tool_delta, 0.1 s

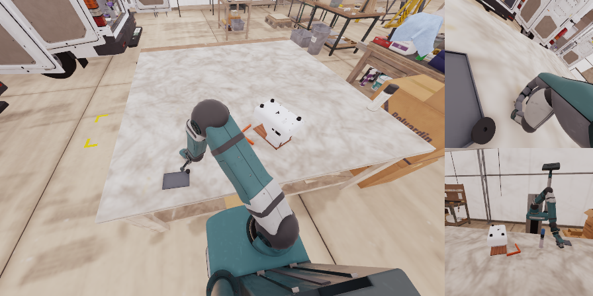R -218 785 480, -3 100 4, -65 -5 76, 0, tips 18 40 105, 19 54 107, 7 44 65. Base. Camera 788, 0 80 59, 100 0 0

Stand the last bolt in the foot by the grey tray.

R499500498500500500501t500502499i500497499m500500499 B500500500
